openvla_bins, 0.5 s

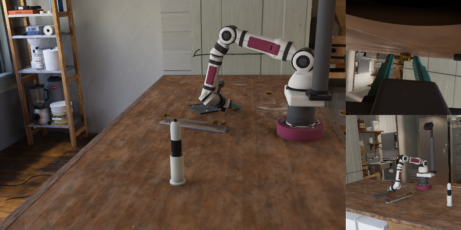R 298 -41 1703, 62 15 77, -75 -18 64, 34. Camera 516, -4 -95 -31

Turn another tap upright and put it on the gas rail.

127 129 127 128 128 128 101
